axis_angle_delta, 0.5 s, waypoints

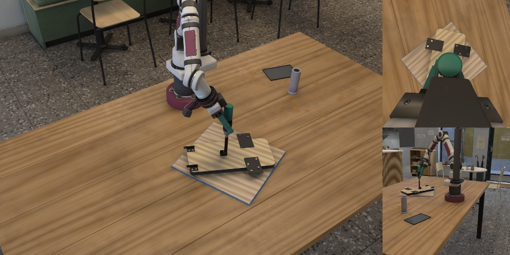R 394 -83 162, 17 46 -87, 94 -35 0, 30. Camera 1183 -754 1045, -63 42 -65, 55 83 0

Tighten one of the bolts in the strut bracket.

position: 0.0 0.0 -0.4; rotation: -0.96 -0.14 -0.25 0.3; gripper: 0.0
